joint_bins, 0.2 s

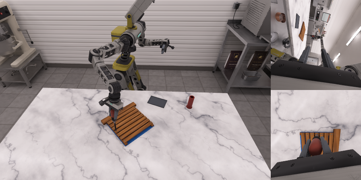R joints 66 111 -85 75 -89 72 76, 169 -733 192, -7 -19 -98, -94 34 0, 32. L joints -10 33 5 115 123 -80 -165, 309 142 238, 0 -100 1, 0 1 100, 40. Torso joints 435. Base. Camera 524 -1324 987, -25 72 -65, 95 32 -1

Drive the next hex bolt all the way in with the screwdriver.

128 127 126 127 129 125 128 0 128 128 128 128 128 128 128 93 128 128 128 128
